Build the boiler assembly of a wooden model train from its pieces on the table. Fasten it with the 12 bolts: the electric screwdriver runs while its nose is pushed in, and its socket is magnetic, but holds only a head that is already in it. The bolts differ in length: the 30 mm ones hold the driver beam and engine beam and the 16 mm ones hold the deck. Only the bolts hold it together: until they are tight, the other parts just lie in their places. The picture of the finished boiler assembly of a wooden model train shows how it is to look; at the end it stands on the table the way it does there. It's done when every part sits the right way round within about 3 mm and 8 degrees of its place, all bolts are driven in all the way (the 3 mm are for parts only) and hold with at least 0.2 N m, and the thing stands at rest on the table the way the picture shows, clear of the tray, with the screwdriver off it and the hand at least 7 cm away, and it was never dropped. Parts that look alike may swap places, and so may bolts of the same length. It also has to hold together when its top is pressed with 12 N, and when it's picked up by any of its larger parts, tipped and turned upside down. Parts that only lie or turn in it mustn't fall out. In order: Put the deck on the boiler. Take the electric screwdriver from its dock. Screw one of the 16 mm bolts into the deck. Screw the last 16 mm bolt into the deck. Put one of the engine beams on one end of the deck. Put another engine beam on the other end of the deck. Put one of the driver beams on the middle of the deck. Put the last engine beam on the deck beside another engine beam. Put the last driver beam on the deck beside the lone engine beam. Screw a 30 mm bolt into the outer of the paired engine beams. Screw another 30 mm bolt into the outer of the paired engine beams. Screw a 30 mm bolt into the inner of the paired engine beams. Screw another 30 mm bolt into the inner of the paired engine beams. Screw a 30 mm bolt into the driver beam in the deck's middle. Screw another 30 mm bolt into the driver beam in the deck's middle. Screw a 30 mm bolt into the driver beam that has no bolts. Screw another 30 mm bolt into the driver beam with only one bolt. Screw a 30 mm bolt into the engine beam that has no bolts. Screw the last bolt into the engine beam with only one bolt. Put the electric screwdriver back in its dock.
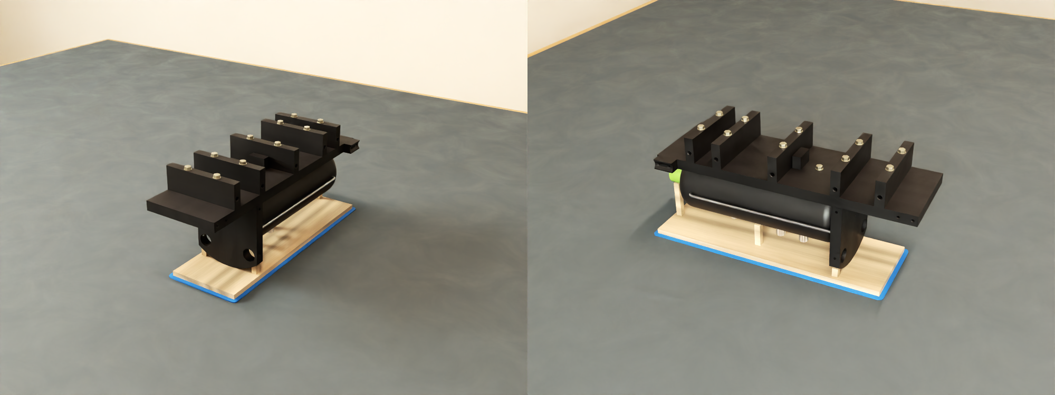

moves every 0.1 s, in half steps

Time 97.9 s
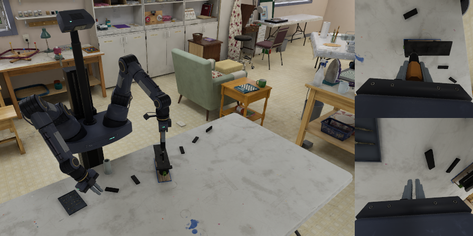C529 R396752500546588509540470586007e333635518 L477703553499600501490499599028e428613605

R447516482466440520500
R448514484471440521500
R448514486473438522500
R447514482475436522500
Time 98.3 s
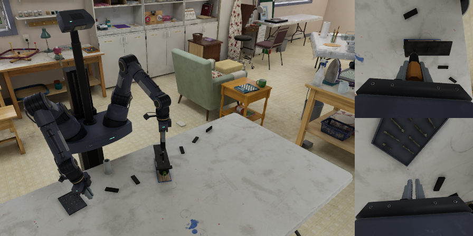C529 R385756496528596506497494600007e337633520 L477703553499600501490499599028e428613605

R447512482479436522500
R449512481482436524500e526502505
R449514481484436523500
R454512484489442520500
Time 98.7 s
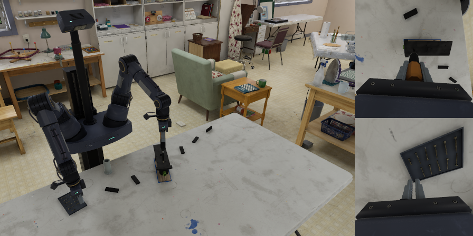C529 R373759491509600503450502587007e341633520 L477703553499600501490499599028e428613605

R461508488492454517500
R473506491494468514500
R484502496496482509500
R492500500499492502500
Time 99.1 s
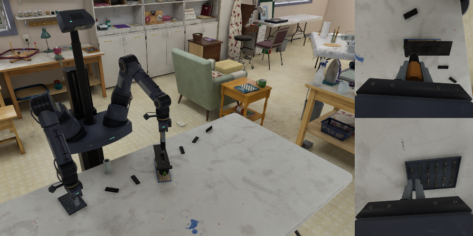C529 R368760489500600500432500574007e343634520 L477703553499600501490499599028e428613605

R498498501500498500500
hold
hold
hold
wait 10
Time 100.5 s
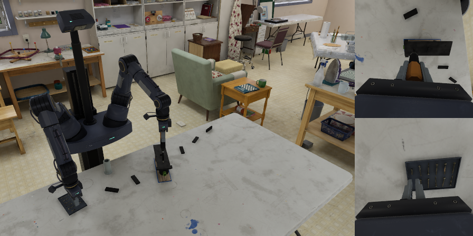C529 R368760489500600500432500573007e342634520 L477703553499600501490499599028e428613605

hold
hold
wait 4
R498502499498500499500
R494508493494500493500 L500498500
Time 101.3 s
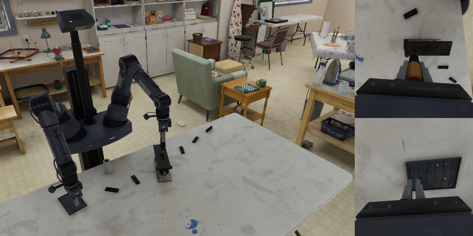C529 R368760489501600500432501573007e342634520 L477703553499600501490499599028e428613605

R491514490491500490500
R490518486488500489500 L501500502
R493518490489500491500 L499500502
R495512495 L499500502
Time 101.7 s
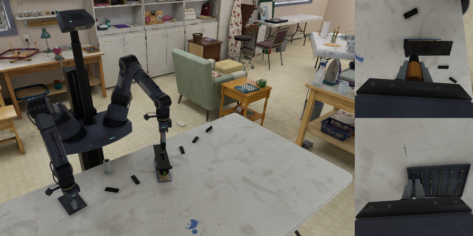C529 R366764486508599492433511573007e339636518 L477704552499600501490499599028e429613605

R498508501498500499500 L498500501
R499506502 L499502502
R499504504 L499502502
R497500505 L499502502
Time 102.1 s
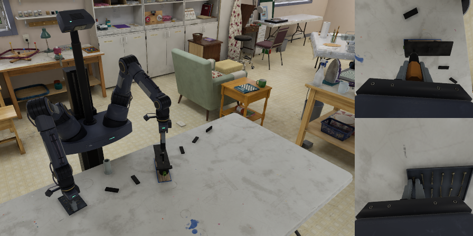C529 R366766486509599491433512573007e340637518 L477705552499600501490499599028e429613605

R495500505
R495500505
R495498504501500502500
R497498503505500505500
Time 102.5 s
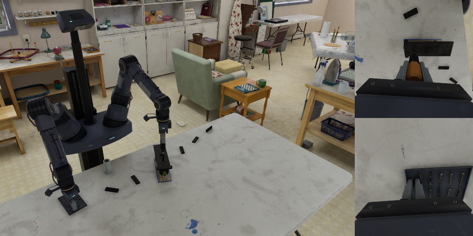C529 R365766487508599491433512573007e340637518 L477705552499600501490499599028e429613605

R501498502509500508500 L501498502
R501500502511500509500
R502500499511500509500
R500502500506500507500 L499496502
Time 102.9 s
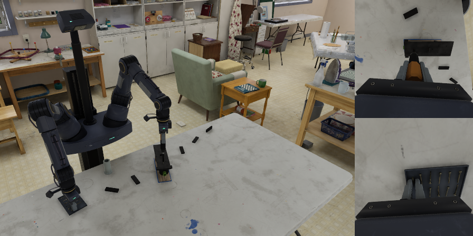C529 R366766486502600499432502574007e341639517 L477705552499600501490499599028e429613604

hold
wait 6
R501498502500500500493
L499498502
L499500502
